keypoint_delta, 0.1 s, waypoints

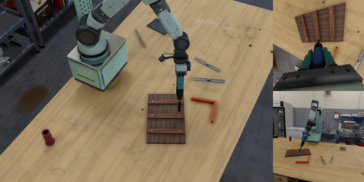R 131 1272 1092, -1 95 -33, 1 33 95, 36. Camera 1465, -5 77 64, 100 6 0

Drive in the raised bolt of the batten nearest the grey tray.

R504486498502522551502499536
